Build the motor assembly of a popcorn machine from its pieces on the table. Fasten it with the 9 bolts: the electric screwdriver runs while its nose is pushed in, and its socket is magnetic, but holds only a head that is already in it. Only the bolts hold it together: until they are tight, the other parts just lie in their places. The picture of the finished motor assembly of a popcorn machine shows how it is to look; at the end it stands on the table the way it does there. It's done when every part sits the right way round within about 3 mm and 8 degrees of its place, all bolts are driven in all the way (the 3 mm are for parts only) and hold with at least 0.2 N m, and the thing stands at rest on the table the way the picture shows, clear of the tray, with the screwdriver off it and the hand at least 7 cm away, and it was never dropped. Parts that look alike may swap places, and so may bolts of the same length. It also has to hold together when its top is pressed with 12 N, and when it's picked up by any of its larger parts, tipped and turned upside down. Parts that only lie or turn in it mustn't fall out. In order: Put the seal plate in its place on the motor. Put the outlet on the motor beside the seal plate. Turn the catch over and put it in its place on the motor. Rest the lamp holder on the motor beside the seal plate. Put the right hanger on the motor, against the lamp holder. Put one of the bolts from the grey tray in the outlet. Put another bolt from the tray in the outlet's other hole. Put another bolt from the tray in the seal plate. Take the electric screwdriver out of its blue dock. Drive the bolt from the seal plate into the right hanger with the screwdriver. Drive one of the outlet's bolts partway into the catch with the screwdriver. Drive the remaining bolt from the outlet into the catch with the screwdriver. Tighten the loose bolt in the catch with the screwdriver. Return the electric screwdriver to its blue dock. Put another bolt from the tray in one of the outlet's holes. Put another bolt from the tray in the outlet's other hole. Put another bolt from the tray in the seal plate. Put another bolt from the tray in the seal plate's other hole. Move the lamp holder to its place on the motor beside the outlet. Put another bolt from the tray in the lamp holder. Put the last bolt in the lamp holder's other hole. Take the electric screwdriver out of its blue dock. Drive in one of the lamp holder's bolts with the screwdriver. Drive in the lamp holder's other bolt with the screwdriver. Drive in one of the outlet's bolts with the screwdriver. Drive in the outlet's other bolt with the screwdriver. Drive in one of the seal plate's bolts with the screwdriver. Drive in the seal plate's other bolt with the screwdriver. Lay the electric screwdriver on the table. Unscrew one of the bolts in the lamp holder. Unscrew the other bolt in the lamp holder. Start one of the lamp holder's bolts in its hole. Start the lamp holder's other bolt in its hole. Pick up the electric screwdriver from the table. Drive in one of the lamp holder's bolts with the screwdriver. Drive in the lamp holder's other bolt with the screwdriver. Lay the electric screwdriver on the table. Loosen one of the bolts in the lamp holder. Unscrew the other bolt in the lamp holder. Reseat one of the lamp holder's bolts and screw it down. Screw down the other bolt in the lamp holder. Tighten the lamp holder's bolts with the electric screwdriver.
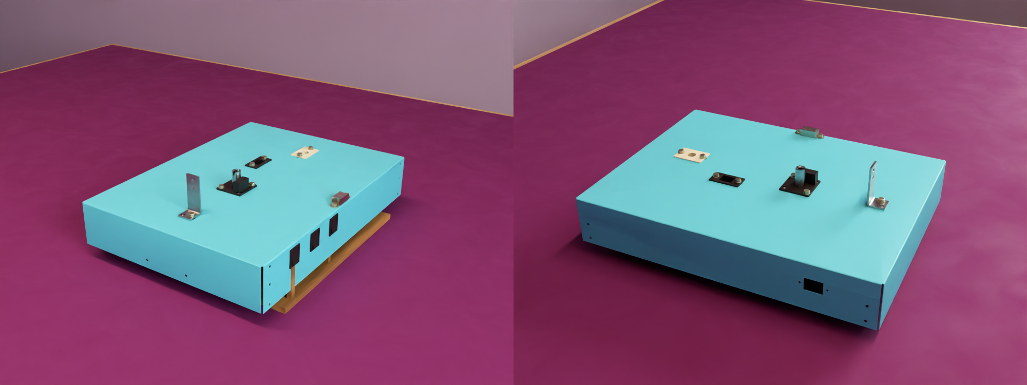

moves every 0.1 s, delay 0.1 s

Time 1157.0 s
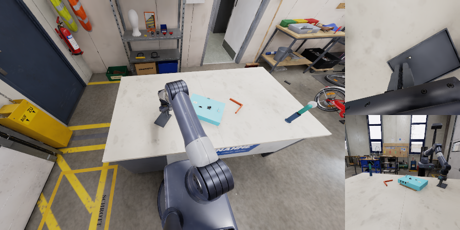C554 R487706403511599491442499419006e502589351 E494554

R500499500500473500500
R501499500500473500500
R500499500501473500500
R500499500501473500500
R500500500500473500500
